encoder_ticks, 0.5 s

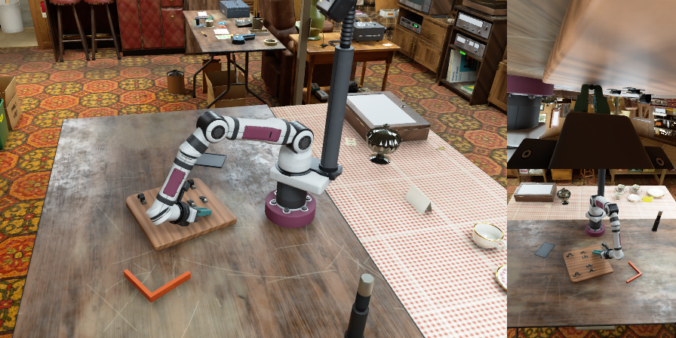R joints 29 66 84 -56 105 -46, 189 -214 35, -86 1 -51, -2 -100 0, 8. Camera 1142 506 932, -74 -42 -52, -51 86 3
2375,2793,3008,1406,3238,1521,8

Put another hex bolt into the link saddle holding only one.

2376,2764,3026,1401,3247,1512,0
